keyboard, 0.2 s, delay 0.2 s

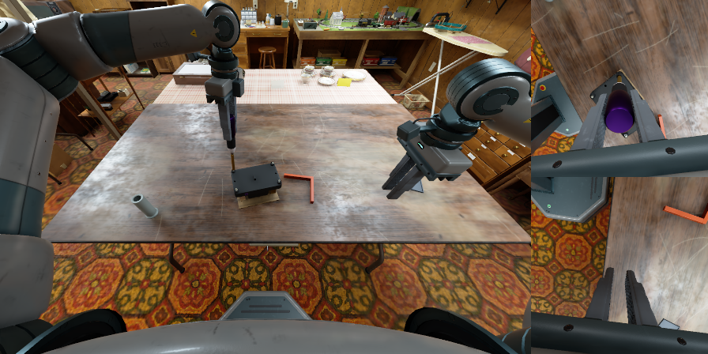R 331 381 272, -1 100 -1, 0 1 100, 19. L -111 337 465, -7 100 -4, 26 6 96, 34. Base. Head 0 50. Camera 1390, 0 77 64, 100 0 0

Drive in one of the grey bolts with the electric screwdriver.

L> x33
